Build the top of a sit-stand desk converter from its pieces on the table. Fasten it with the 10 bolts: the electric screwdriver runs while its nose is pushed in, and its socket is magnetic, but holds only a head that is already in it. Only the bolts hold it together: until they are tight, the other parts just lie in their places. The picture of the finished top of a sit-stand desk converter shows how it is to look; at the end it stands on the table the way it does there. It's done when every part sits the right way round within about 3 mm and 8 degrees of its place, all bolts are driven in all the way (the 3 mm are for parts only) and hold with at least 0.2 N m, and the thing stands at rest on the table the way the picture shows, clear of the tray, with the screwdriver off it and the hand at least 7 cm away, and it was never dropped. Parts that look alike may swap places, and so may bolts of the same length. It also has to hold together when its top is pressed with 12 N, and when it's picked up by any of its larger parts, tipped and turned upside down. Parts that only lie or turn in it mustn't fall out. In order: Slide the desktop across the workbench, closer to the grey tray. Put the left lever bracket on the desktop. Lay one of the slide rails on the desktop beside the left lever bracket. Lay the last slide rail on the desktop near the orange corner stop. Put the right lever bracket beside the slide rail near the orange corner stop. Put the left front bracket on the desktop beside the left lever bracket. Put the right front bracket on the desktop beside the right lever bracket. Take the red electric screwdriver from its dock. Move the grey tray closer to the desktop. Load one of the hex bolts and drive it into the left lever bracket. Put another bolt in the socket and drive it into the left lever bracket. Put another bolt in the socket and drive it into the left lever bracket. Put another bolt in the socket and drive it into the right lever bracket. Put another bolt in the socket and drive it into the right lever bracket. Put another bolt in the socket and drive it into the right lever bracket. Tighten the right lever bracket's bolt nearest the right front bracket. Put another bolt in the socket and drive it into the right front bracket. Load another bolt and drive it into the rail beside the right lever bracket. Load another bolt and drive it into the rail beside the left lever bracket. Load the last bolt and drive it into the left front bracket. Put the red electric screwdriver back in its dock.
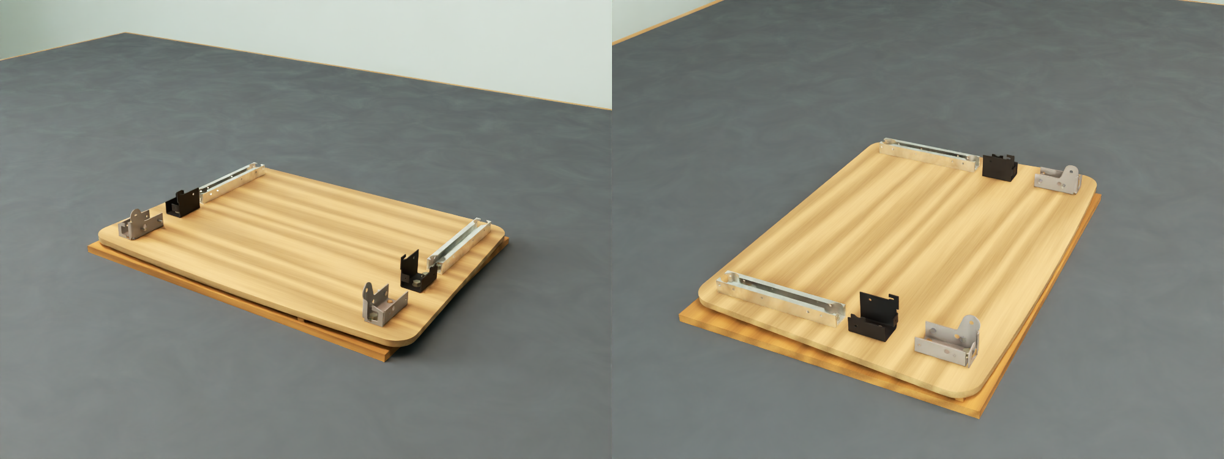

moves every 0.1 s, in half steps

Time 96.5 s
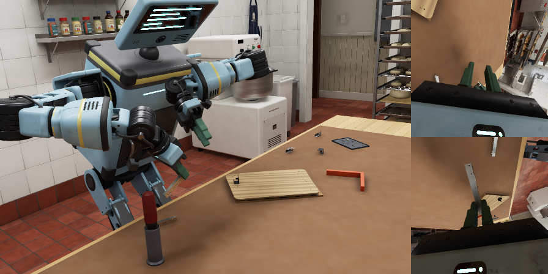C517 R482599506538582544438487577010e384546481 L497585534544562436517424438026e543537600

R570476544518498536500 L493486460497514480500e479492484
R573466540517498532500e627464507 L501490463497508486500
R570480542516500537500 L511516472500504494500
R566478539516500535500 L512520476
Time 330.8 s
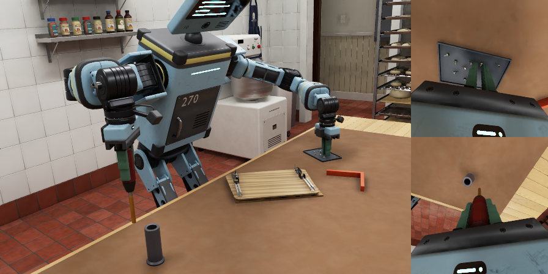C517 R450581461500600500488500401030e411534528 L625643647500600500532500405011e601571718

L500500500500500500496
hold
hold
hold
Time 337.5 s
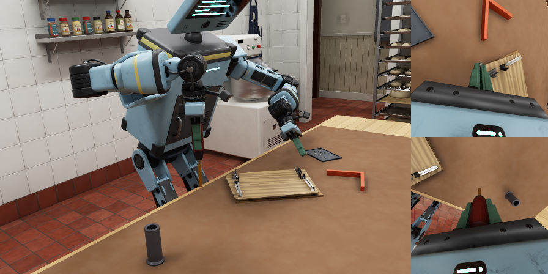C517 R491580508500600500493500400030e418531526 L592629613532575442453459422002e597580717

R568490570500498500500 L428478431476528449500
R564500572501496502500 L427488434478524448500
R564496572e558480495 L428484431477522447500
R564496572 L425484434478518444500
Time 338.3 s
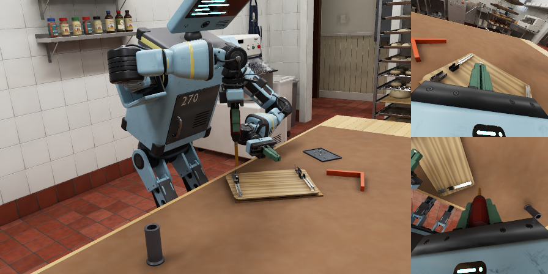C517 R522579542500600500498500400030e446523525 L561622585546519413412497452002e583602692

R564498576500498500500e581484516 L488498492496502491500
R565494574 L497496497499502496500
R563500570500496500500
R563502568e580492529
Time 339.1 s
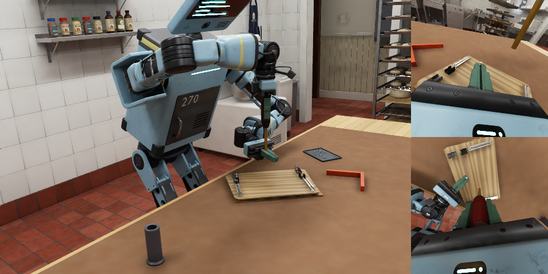C517 R549579573499600500502500400030e483519538 L559621584546516413412500453002e582603691

R550506552501498497500
R533514536
R521514520
R509510507500500500500
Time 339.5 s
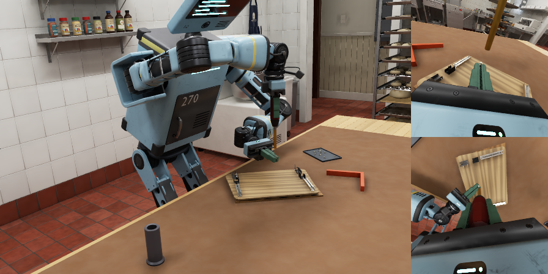C517 R559581583500600501503501400030e492521544 L559621584546516413412500453002e582603691

R501506502e504496505
Le501502497
hold
hold
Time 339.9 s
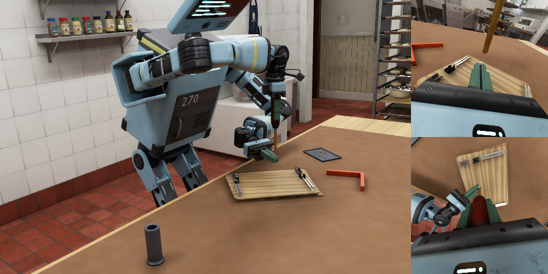C517 R559583583500600501503501400030e492522545 L559622584546516413412500453002e582603691

hold
hold
hold
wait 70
R500500500
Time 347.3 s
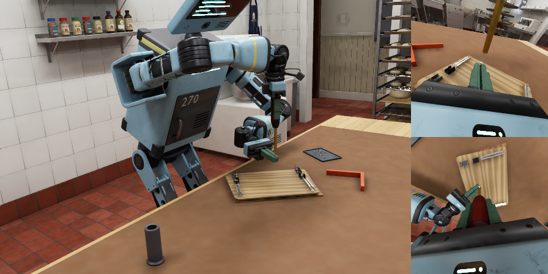C517 R559582583500600500503500400030e492521545 L559621584546516413412500453002e582603690

R500506500
R500512500
R501518502
R501522502e503504501
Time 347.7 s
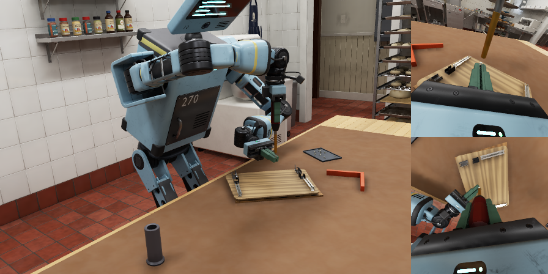C517 R559586583500600501503501400030e492523544 L559621584546516413412500453002e582603691

R501518502
R502512499
R500510500
R500504500500498500500 L500498500
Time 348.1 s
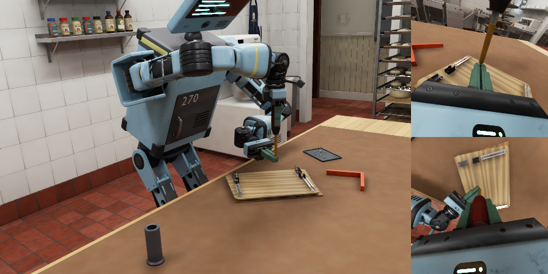C517 R559589583500600501503501400030e493524545 L559622584546516413412500453002e582602691

R500502500500488500500
R502502499500476500500
R503502501500466500500
R501502504500460500500
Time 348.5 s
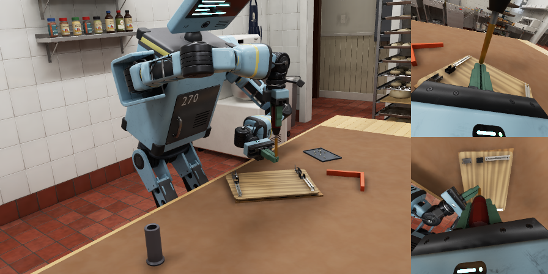C517 R560589583499600500524501403030e493525545 L559622584546516413412500453001e582602691

R498502505499456498500
R495502504499456498500e499502496
R496502501502462499500 Le499506498
R497502499503472501500
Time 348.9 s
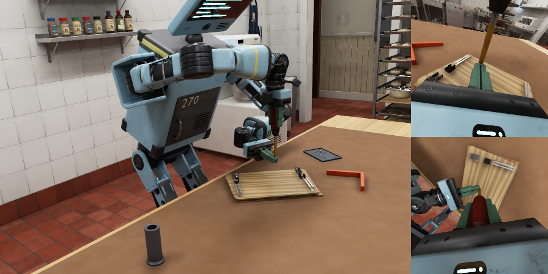C517 R559588584501600500552499414030e493526544 L559621584546516413412500453001e582604691

hold
R499510503501506502500
R501500502500538500500
R501500502501566502500
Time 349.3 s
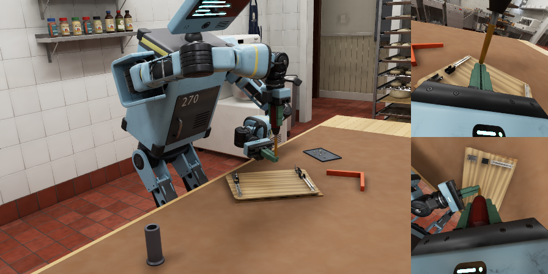C517 R559589584500600500537500407030e493525544 L559621584546516413412500453001e582603691

R500502500503582501500
R500502500502592499500
R500502500500596500500e499486503
R500502500500596500500
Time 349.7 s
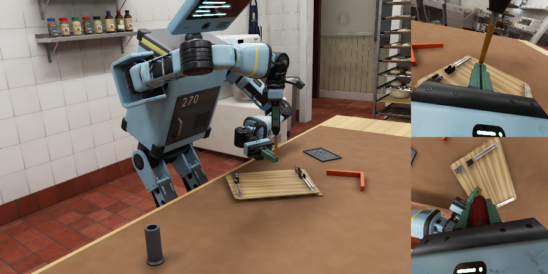C517 R559589583500600500468500405030e493523545 L559622584546516413412500453002e582603691

R500502500500594500500e500486504
R500498500502588499500
R500500500502554499500
R500502500500518500500
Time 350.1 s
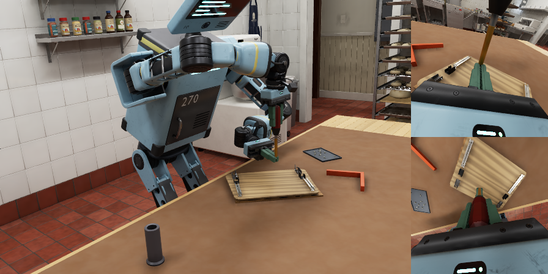C517 R559589583500600500426500433030e493520546 L559621584546516413412500453002e582603691

R500498500500504500500
hold
hold
hold
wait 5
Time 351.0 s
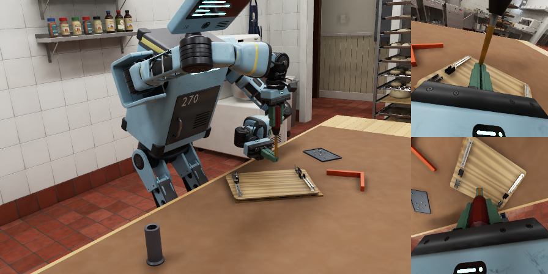C517 R559589583500600500425500433030e493520546 L559621584546516413412500453002e582603691

R501500502500482500500
R501500502500446500500e499506498
R498500501500418500500 L500500500499500498500
R498500501502408499500e500512494
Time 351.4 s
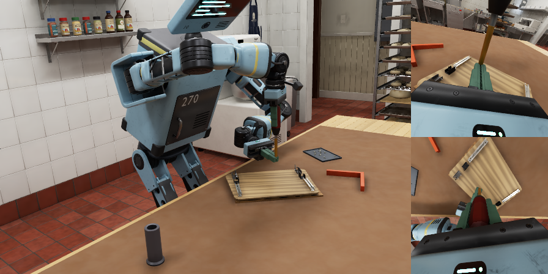C517 R559589583500600500462500407030e493522545 L559621584546515413412500453002e582603691

R498500501501404502500
R501498502500406500500
R501498502500424500500e501510497
R500502500501460502500
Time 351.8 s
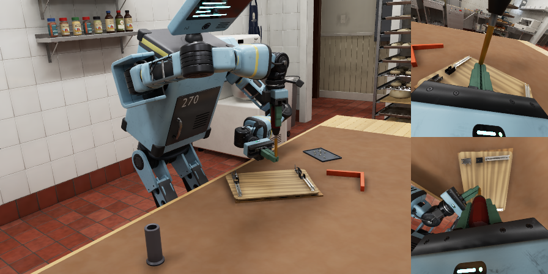C517 R559589584500600500519500402030e493525544 L559621584546515413412500453002e582604691

hold
hold
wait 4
L500498500500500500514
L500498500500500500512
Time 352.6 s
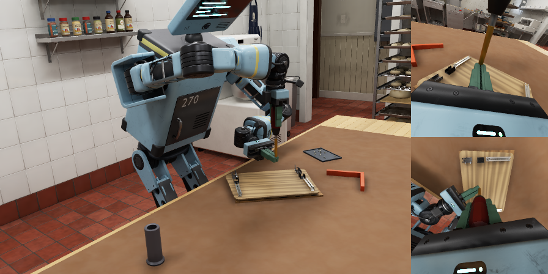C517 R559589584500600500524500403030e494525544 L559621584546516413412500453005e582604691

hold
hold
hold
R500494500
R500490500 L500502500
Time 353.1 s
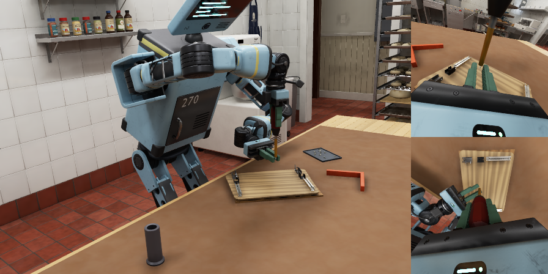C517 R559589584499600500524500403030e494525545 L559621584546515413412500453013e583604691

R500482500
R498476501
R498476501
R500482500
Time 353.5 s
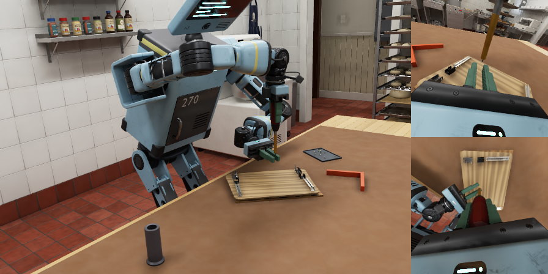C517 R559586584499600500524500403030e493523545 L559621584546515413412500453013e583604691

R501488497
hold
R500498500
hold
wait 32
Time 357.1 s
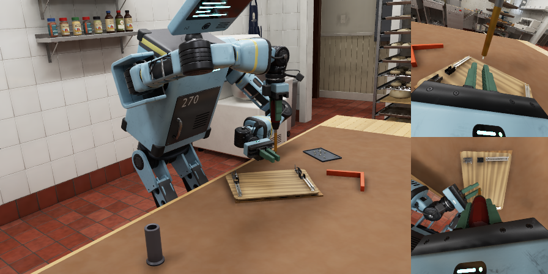C517 R559584584499600500524500403030e493523545 L559621584546515413412500453013e582604691

R491500499 L496500506
R481504495500502500500 L494500511
R462510491502506499500e470496477 L493502520498500507500
R444518489502510499500 L494502528498500516503
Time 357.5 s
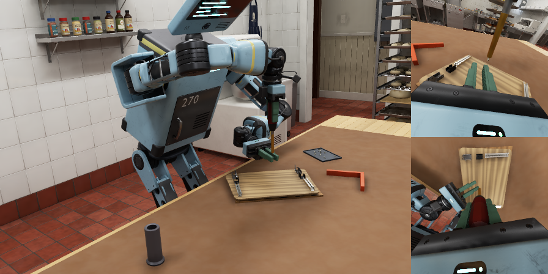C517 R555585582500600500522500402030e489523542 L558621586546516413412498453013e582604693

R430522484500512500500 L506502532498498533500
R421526479500512500500 L522506534497498548495
R416526477500512500500e431504460 L534506532497496563500
R415528475500514500500 L539506530496492574500
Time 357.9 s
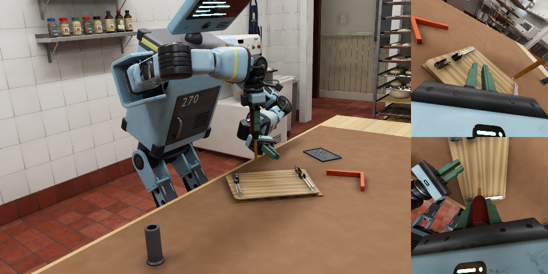C517 R538591578500600500513500401030e476524533 L562623593539529413419467452011e586600703

R423528478500512500500 L544506530498488578500
R432530483501510502500 L546508530502486577500e528452551
R453526488501508502500 L548506531503482576500
R471522492 L549504533507478574500
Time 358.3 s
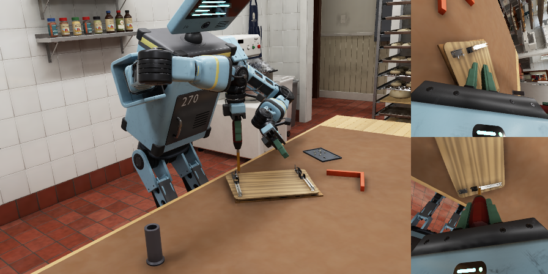C517 R523598574501600500505500400030e463527527 L573624600525549417457428445011e591591715

R486516497500502500500 L545506534511476573503
R496510500 L545506534513472572500
L547508533514468570500
L545510534517464566495
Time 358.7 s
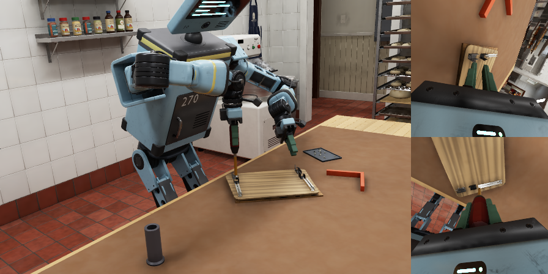C517 R521601574501600500504500400030e462528527 L583625607510566426512425435014e595581722

L548510535522458562500
R500498500 L550510534526452556500
L549512533528448549500
L550516534530444544500
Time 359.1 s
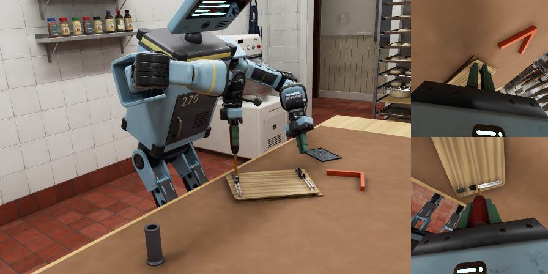C517 R522600574501600500504500400030e462528527 L594628615502581441564453439008e597575724

L550516534530440540500
L550514534531436535500e511492479
L548514535531434531500
L550514536532434526500
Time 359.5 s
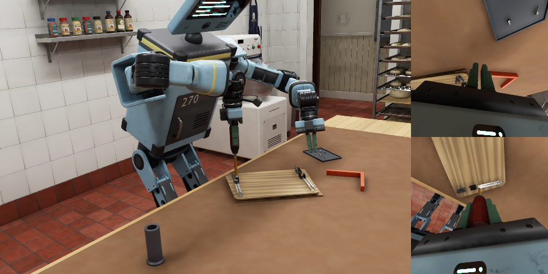C517 R521601574501600501504500400030e462529527 L605631623501593462595487472008e599574720

L550512536531432520500
L550512536532430518500
L549514533531434514500
L544516530527438509500
